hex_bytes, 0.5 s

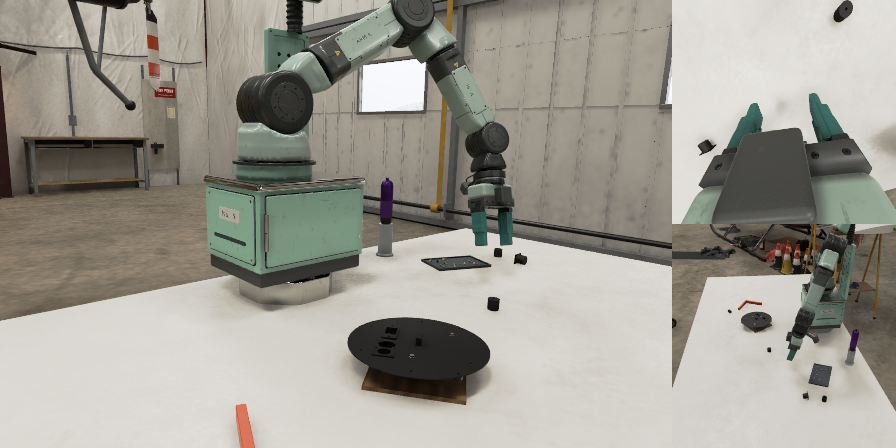R 354 232 1054, 6 96 -27, -86 -8 -50, 68. Camera 1091, 0 19 98, 100 -2 0

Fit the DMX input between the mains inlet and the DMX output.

5A031E72F8E199E6A6459
